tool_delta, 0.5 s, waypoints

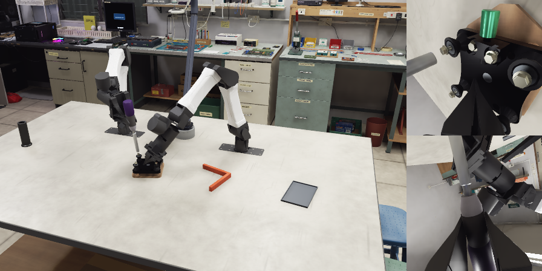R -285 570 1384, 70 15 -70, 71 -12 69, 31. L -237 734 1351, -64 76 -15, 77 61 -18, 0. Camera 777, 0 41 91, 100 1 0

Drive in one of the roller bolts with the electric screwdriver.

R505500500500501501490 L500500500500500500500
